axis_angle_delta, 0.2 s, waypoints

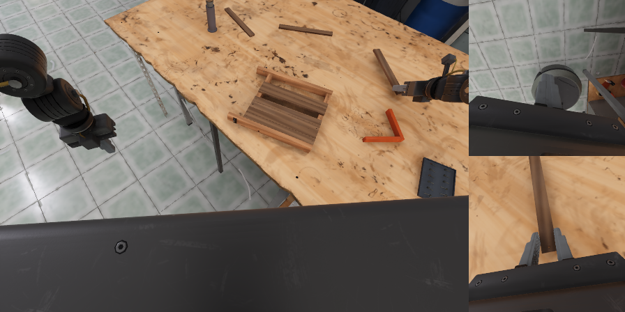R 636 -669 40, 71 0 -71, 0 -100 0, 26. L 418 348 83, -1 0 -100, 27 -96 0, 0. Base. Camera 112 -4 613, 44 -3 -90, -6 -100 0

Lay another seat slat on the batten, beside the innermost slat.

right position: -1.1 3.9 2.3; rotation: 0.17 0.15 0.97 6.2; gripper: 1.5
left position: 0.0 0.0 0.0
base: 0.0 0.0 0.0
